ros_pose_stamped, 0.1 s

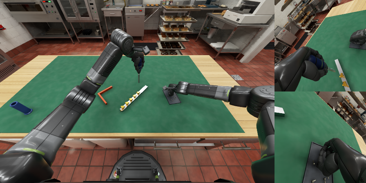R 589 -269 -3, 4 0 -100, 100 -7 4, 0, tips 18 40 105, 20 54 106, 6 45 63, -10 43 56, -22 42 51. L 590 -10 252, 2 -3 -100, -87 50 -3, 21, tips 22 -29 124, 25 -66 125, 7 -64 125, -10 -44 56, -21 -42 51. Base. Head 0 46. Camera 104 -2 592, 65 0 -76, 0 -100 0
right_pose: {position: {x: 0.5889, y: -0.2689, z: -0.0026}, orientation: {x: 0.731, y: 0.682, z: 0.013, w: 0.013}}
right_gripper: {position: 0.0000}
right_thumb: {thumb_x: 0.0182, thumb_y: 0.0405, thumb_z: 0.1050}
right_index: {index_x: 0.0196, index_y: 0.0536, index_z: 0.1064}
right_middle: {middle_x: 0.0064, middle_y: 0.0447, middle_z: 0.0626}
right_ring: {ring_x: -0.0101, ring_y: 0.0426, ring_z: 0.0560}
right_little: {little_x: -0.0222, little_y: 0.0418, little_z: 0.0507}
left_pose: {position: {x: 0.5895, y: -0.0096, z: 0.2515}, orientation: {x: -0.502, y: 0.865, z: -0.015, w: 0.001}}
left_gripper: {position: 0.0214}
left_thumb: {thumb_x: 0.0221, thumb_y: -0.0285, thumb_z: 0.1242}
left_index: {index_x: 0.0245, index_y: -0.0655, index_z: 0.1253}
left_middle: {middle_x: 0.0067, middle_y: -0.0644, middle_z: 0.1248}
left_ring: {ring_x: -0.0099, ring_y: -0.0436, ring_z: 0.0556}
left_little: {little_x: -0.0213, little_y: -0.0416, little_z: 0.0511}
base: {forward: 0.0000, left: 0.0000, turn_left: 0.000}
head: {pan: 0.000, tilt: 0.797}

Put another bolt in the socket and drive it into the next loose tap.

right_pose: {position: {x: 0.5883, y: -0.2689, z: -0.0056}, orientation: {x: 0.731, y: 0.683, z: 0.011, w: 0.013}}
right_thumb: {thumb_x: 0.0182, thumb_y: 0.0443, thumb_z: 0.1034}
right_index: {index_x: 0.0201, index_y: 0.0500, index_z: 0.1050}
right_middle: {middle_x: 0.0064, middle_y: 0.0445, middle_z: 0.0632}
right_ring: {ring_x: -0.0106, ring_y: 0.0421, ring_z: 0.0566}
right_little: {little_x: -0.0220, little_y: 0.0418, little_z: 0.0507}
left_pose: {position: {x: 0.5898, y: -0.0096, z: 0.2524}, orientation: {x: -0.502, y: 0.865, z: -0.015, w: 0.001}}
left_gripper: {position: 0.0064}
left_thumb: {thumb_x: 0.0215, thumb_y: -0.0605, thumb_z: 0.1112}
left_index: {index_x: 0.0215, index_y: -0.0514, index_z: 0.1211}
left_middle: {middle_x: 0.0055, middle_y: -0.0469, middle_z: 0.1164}
left_ring: {ring_x: -0.0099, ring_y: -0.0436, ring_z: 0.0555}
left_little: {little_x: -0.0212, little_y: -0.0416, little_z: 0.0511}
